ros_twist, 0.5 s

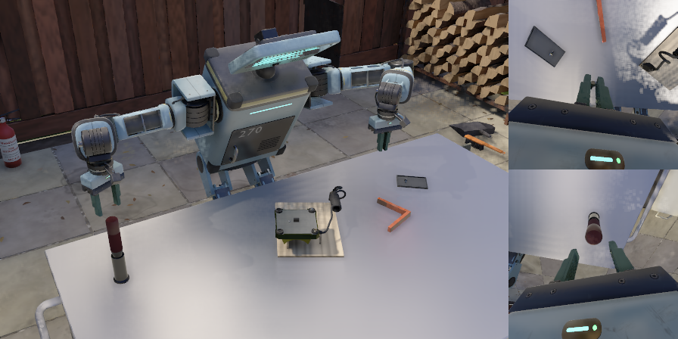R 386 -652 263, -1 1 -100, 42 -91 -1, 56. L 402 330 200, -1 0 -100, -14 -99 0, 11. Base. Camera 1732 -904 1170, -75 40 -52, 48 88 0

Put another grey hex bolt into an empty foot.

right_twist: {linear: {x: 0.000, y: 0.000, z: 0.000}, angular: {x: 0.00, y: 0.00, z: 0.00}}
right_gripper: {position: 0.056}
left_twist: {linear: {x: 0.000, y: 0.000, z: 0.000}, angular: {x: 0.00, y: 0.00, z: 0.00}}
left_gripper: {position: 0.000}
cmd_vel: {linear: {x: -0.114, y: 0.004}, angular: {z: 0.000}}
